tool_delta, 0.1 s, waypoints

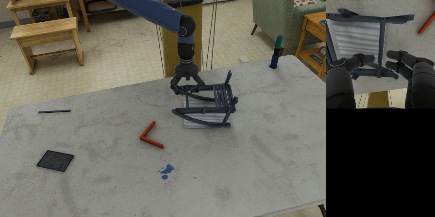R 59 889 1114, 0 100 0, -100 0 4, 27, tips 0 -26 159, 15 23 160, -15 24 160. Base. Camera 1038, -5 66 75, 100 7 0

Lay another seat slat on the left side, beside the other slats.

R500500518500501499499t500500500i500500500m500500500 B500500500
